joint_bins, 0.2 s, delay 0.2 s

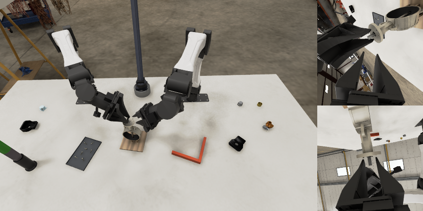R joints 30 -5 113 26 48 -33, 341 -26 173, 14 85 -51, -99 15 -1, 24. L joints 22 8 96 37 38 11, 364 24 205, 6 -88 -47, 54 43 -72, 26. Camera 752 130 717, -66 -3 -75, 0 100 -3

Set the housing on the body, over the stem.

125 123 123 135 126 125 83 128 128 128 128 128 128 87
